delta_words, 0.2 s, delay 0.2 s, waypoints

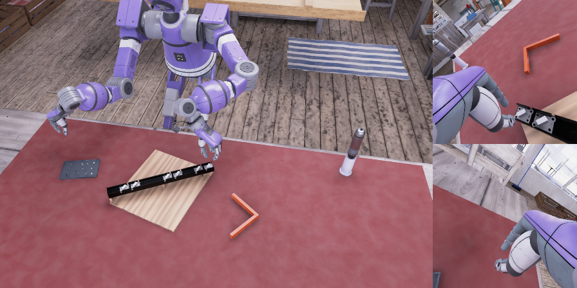R -649 987 1090, 0 100 0, -90 0 44, 9, tips 15 30 124, 15 64 125, 6 44 74, -10 40 66. L -28 985 940, 0 100 0, -92 0 40, 9, tips 15 -30 125, 15 -63 126, 7 -44 74, -10 -40 66. Base. Camera 1082, 0 70 72, 100 1 0

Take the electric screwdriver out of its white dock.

R down 1 near 1 open 1t500500500i499499500m500499500r500500500 L tipaway 0 open 1t500500500i500500500m500500499r500500500 B500502500
